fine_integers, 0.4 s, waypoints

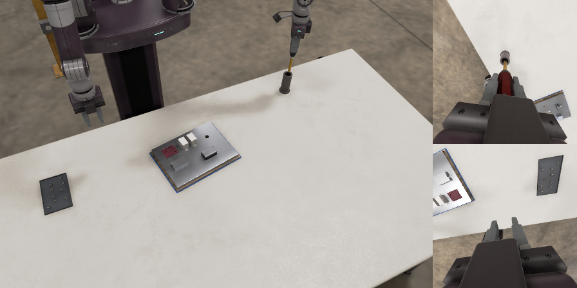R 392 -248 247, -1 0 -100, 0 -100 0, 30. L 327 566 243, 0 0 -100, 83 -55 0, 30. Base. Camera 1300 -242 1193, -55 27 -79, 42 91 2
39194,-24805,24692,31414,-36,-116,3048,32680,56638,24262,-27676,-14835,-85,3029,0,0,0

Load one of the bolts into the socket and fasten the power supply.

39190,-24815,24688,31416,-37,-111,3048,32612,56674,26292,-27711,-14834,-33,11,-7,-1,1
